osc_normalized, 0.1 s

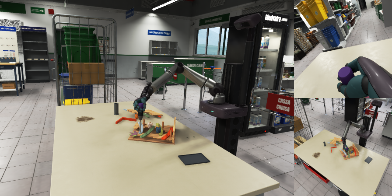R 717 58 200, 2 87 -49, 100 -1 2, 2, tips 15 40 123, 23 57 124, 6 56 124, -10 43 56, -22 41 51. Base. Camera 1198 1263 573, -38 -90 -22, -92 38 3

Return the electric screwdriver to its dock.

[0.000, 0.003, 0.008, 0.000, 0.000, 0.000, 1.00, 0.000, 0.000, 0.000, 0.000, 0.000, 0.000, 0.000, 0.000, 0.000, 0.000, 0.000, 0.000, 0.000, 0.000, 0.000, 0.000, 0.000, 0.000]
